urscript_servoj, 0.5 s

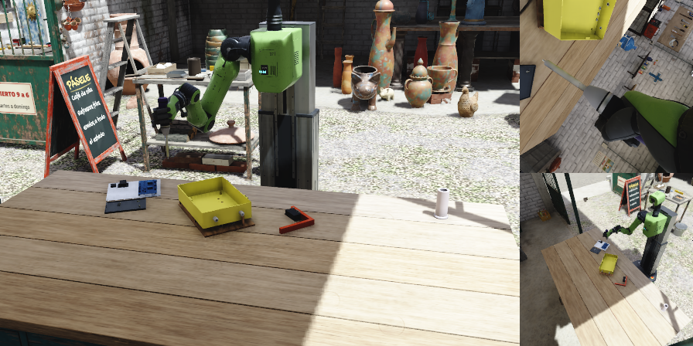R joints 7 25 130 -60 -66, 558 -311 1073, 69 -71 -14, 70 70 -14, 0, tips 36 64 103, 20 35 72, 6 34 72, -9 30 67. Torso joints 717. Base. Camera 2144 785 1590, -86 -36 -37, -37 93 -3
servoj([0.1199, 0.4344, 2.2706, -1.0508, -1.1570])
rq_move(255)
set_thumb([0.036, 0.064, 0.103])
set_index([0.020, 0.035, 0.072])
set_middle([0.006, 0.034, 0.072])
set_ring([-0.009, 0.030, 0.067])
set_torso([0.717])
set_base([0.000, 0.000, 0.0000])

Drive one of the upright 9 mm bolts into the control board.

servoj([0.1531, 0.4485, 2.2207, -1.0544, -1.1514])
set_thumb([0.033, 0.073, 0.097])
set_index([0.021, 0.043, 0.055])
set_middle([0.005, 0.043, 0.052])
set_ring([-0.011, 0.042, 0.048])
set_base([0.000, 0.000, -0.0006])
